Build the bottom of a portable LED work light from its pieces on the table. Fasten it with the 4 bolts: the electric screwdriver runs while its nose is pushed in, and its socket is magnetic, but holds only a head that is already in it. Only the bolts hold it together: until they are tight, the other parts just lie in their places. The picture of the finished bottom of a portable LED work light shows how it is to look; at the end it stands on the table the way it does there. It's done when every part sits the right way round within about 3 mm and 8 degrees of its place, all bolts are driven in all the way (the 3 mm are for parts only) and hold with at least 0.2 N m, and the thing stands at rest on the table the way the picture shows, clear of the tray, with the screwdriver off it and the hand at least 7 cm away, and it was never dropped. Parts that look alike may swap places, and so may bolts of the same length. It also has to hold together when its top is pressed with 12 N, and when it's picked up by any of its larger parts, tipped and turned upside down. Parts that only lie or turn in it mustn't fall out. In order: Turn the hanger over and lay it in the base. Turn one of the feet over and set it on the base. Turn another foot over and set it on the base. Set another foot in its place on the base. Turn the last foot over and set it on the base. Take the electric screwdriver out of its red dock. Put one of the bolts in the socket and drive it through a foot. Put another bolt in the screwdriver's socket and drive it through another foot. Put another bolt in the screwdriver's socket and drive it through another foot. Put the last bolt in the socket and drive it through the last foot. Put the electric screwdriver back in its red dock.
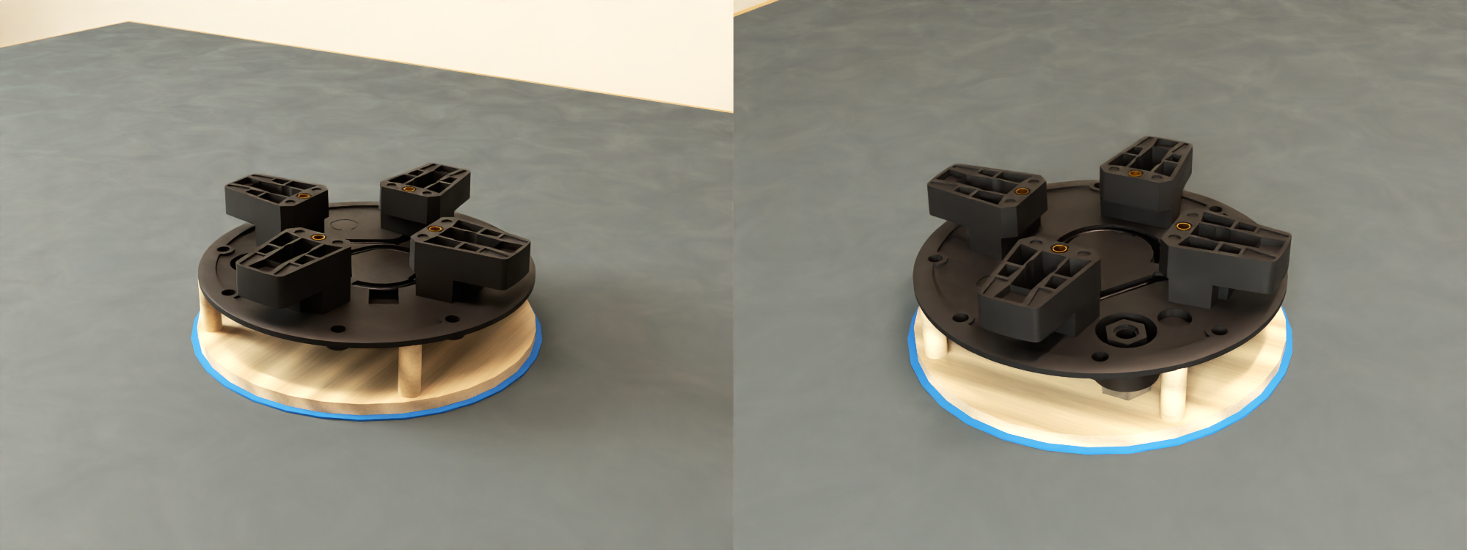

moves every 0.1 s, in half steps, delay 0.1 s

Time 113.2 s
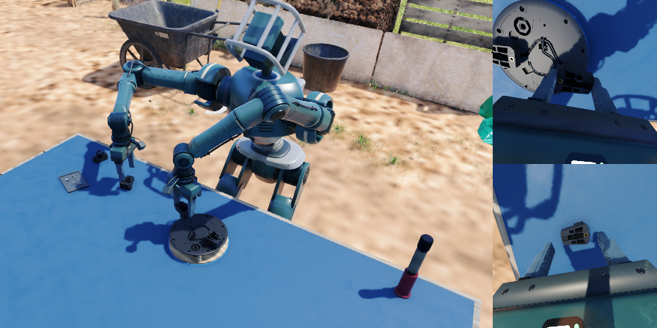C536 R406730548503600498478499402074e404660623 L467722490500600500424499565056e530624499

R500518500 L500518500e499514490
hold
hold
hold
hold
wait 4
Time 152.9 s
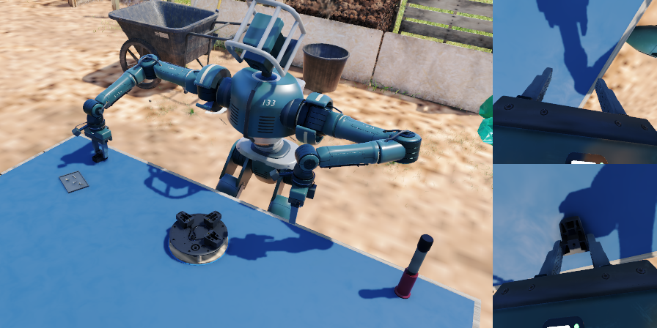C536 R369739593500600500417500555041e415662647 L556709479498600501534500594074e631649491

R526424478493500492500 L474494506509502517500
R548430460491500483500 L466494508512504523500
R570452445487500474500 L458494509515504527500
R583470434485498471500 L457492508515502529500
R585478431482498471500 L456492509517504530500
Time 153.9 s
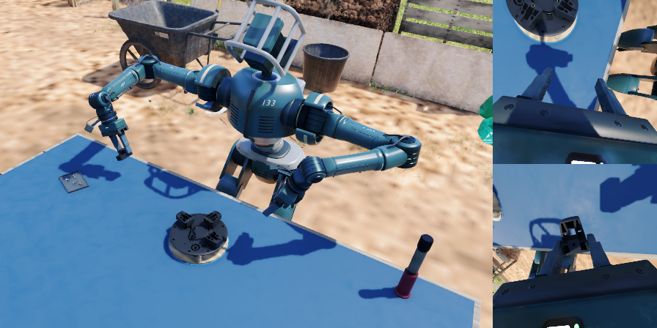C536 R404717565541588476426548548041e414661646 L534705483453584527541494591074e632653491

R582476432483500470500 L457486508515504531500
R582474432482500471500 L458486509515502531500
R584474433482500471500 L458486509515502531500e492504493
R583474434480500470500 L458486509515502531500
R583474434480500470500e483500465 L458484506515502531500
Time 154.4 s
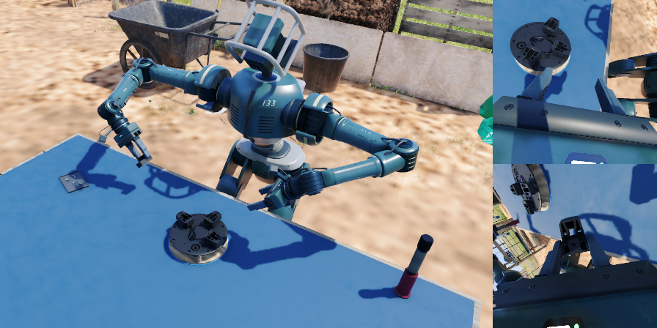C536 R427710546563568463443573537041e410662639 L522701485432562539546495589074e630655489

R584472433482498471500 L458484506515502531500
R582472432482500471500 L458486506515502531500
R580472432482500471500e483506449 L458486509515502531500
R579470434480500470500 L459482507515500531500e483534486
R579470434480500470500e483512440 L459484507514500533500
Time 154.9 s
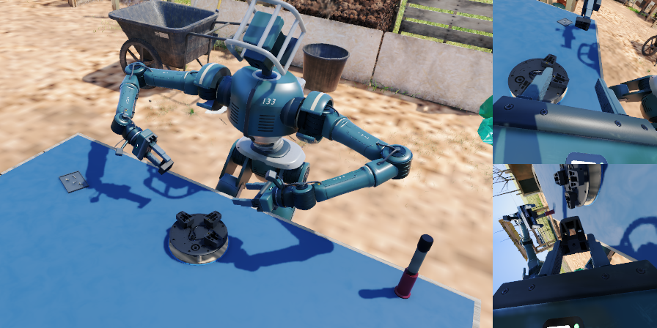C536 R450702527579541454465591522041e405663627 L510697487419534547549496587074e625658485

R575470432482500471500 L462484506514500533500
R576468430481502473500 L458482509513500530500
R577474433482502471500 L452488512512500527500
R575474437483500474500 L450490515509500521500
R577478440485500478500 L456494517507500513500
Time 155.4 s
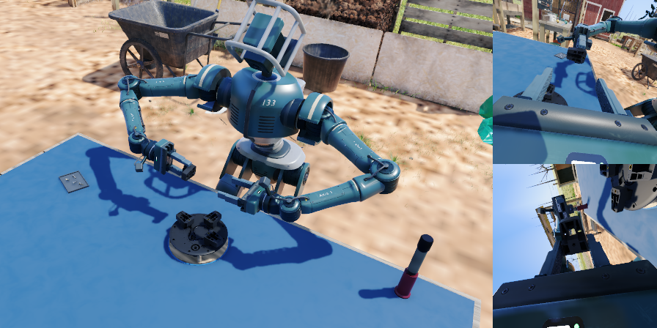C536 R472694509586510450492599506041e402670609 L498693490413505550550500587074e618669480

R570486450490502485500 L468496516
R552496465 L476498514
R530500480 L485498510
R511500493
hold
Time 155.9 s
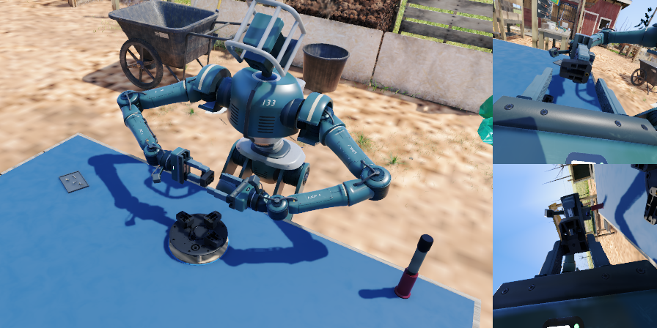C536 R486692499586500449501600500041e405679593 L491692493413500550550500587074e611674478

R500500500
hold
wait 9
L488500505
L473500515
L466500520501500503500
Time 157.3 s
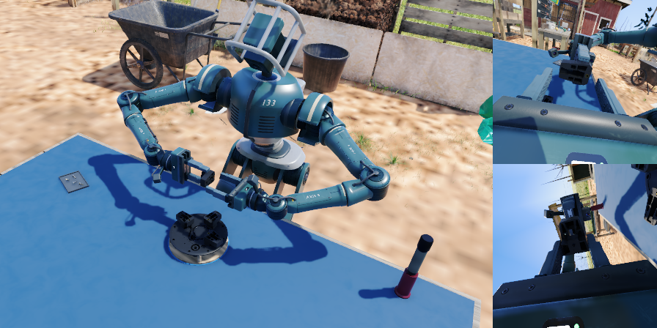C536 R486692499586500449500600500041e405679593 L489692494413500550550500587074e610674477

L466498520
L477498512
hold
L499500502
L500500500500500500473
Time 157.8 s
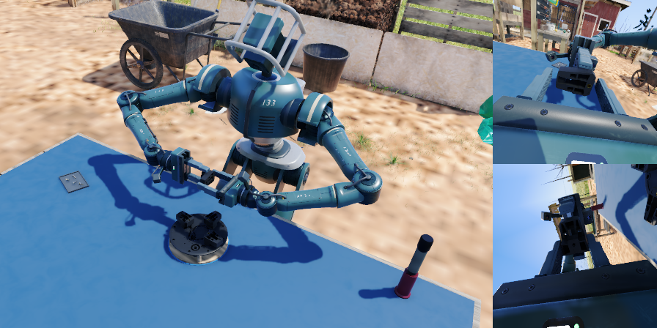C536 R486692499586500449500600500041e405679593 L483692497413499550550500587074e605676476

hold
hold
hold
hold
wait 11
R500500500500500500518
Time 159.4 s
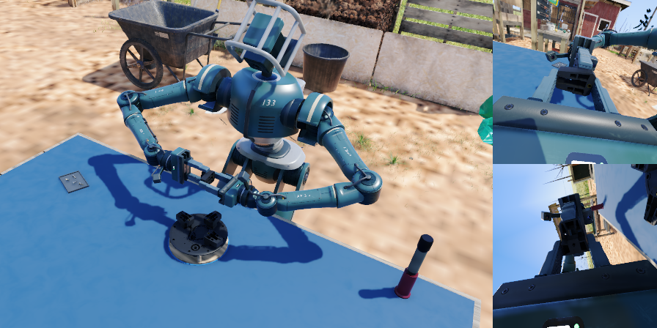C536 R486692499586500449500600500041e405679593 L483692497413499550550500587056e605676476

hold
hold
hold
R497500501
R484500507 L507502495499500497500
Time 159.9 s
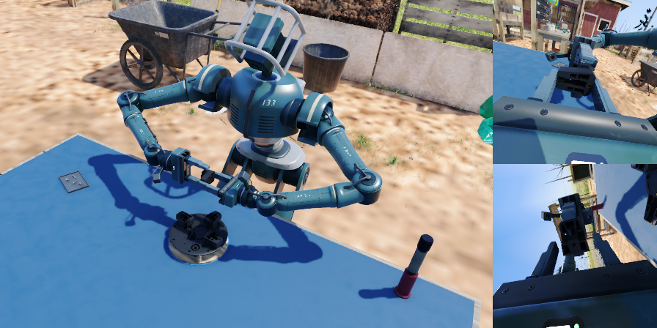C536 R486692499586500449500600500059e405679593 L483692497413499550550500587056e605676476

R467502518500500500515e494486527 L516504488498500496500
R446506534497500510500 L508508482489502487500
R435512546494500522500 L493518475480502475500e481436485
R443516548494496535500 L481526473474500465500
R458518543491494548500 L476530470469500457500
